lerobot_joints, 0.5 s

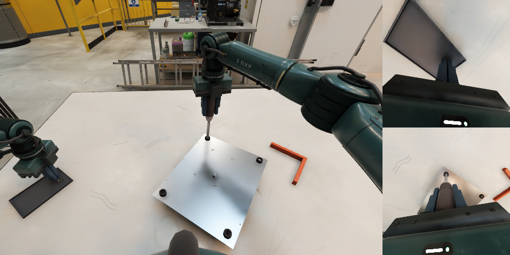R joints 89 9 -82 49 -96 96 30, 601 -83 183, 0 0 -100, 18 -98 0, 30. L joints 63 64 -77 78 -99 76 103, 475 448 15, 0 0 -100, 100 -2 0, 2. Torso joints 351. Base. Camera 113 -3 528, 76 -3 -65, -3 -100 0
{"right_j1.pos": 88.9, "right_j2.pos": 9.0, "right_j3.pos": -81.7, "right_j4.pos": 49.2, "right_j5.pos": -96.4, "right_j6.pos": 95.5, "right_j7.pos": 29.6, "right_grip.pos": 28, "left_j1.pos": 62.5, "left_j2.pos": 63.8, "left_j3.pos": -77.2, "left_j4.pos": 77.8, "left_j5.pos": -99.1, "left_j6.pos": 75.8, "left_j7.pos": 102.9, "left_grip.pos": 2, "t1.pos": 351.4, "forward.pos": 0.0, "left.pos": 0.0, "turn_left.pos": 0.0}

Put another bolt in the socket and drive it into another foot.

{"right_j1.pos": 88.6, "right_j2.pos": 8.9, "right_j3.pos": -81.8, "right_j4.pos": 48.9, "right_j5.pos": -96.4, "right_j6.pos": 95.3, "right_j7.pos": 29.4, "right_grip.pos": 1, "left_j1.pos": 65.1, "left_j2.pos": 65.4, "left_j3.pos": -75.8, "left_j4.pos": 80.1, "left_j5.pos": -98.5, "left_j6.pos": 79.7, "left_j7.pos": 103.3, "left_grip.pos": 0, "t1.pos": 351.1, "forward.pos": 0.0, "left.pos": 0.0, "turn_left.pos": 0.0}
